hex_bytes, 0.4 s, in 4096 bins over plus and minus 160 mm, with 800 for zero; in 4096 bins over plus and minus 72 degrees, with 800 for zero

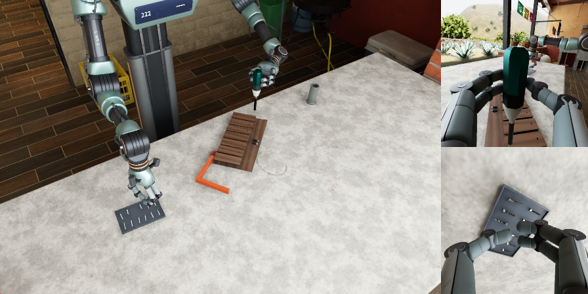R -249 916 671, 0 99 -16, 86 -8 -51, 6, tips 0 -12 129, 12 11 130, -12 11 131. L 149 764 1149, -46 -5 -89, -89 -1 46, 27, tips 0 23 145, 12 -21 147, -12 -21 146. Base. Camera 964, 0 70 71, 100 0 0

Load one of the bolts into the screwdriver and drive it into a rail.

800800800800800800F448008008008008008008008008007E281284E800800800E64800800800800800800800800800800800800
